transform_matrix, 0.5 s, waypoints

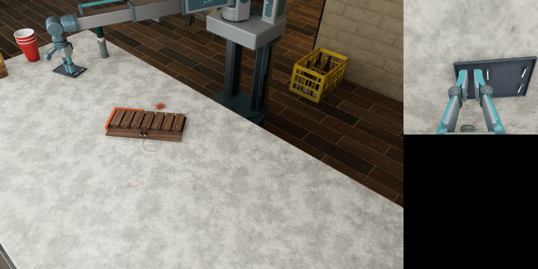R 885 -362 39, -4 0 -100, 28 -96 -1, 10. Base. Camera 1465 1122 936, -52 -51 -68, -70 72 0
matrix: 0.960 0.277 -0.044 0.885 0.277 -0.961 -0.004 -0.362 -0.043 -0.009 -0.999 0.039; gripper: 0.010
base: 0.000 0.000 0.000

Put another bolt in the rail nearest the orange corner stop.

matrix: 0.961 0.270 -0.055 0.886 0.269 -0.963 -0.018 -0.370 -0.058 0.002 -0.998 0.030
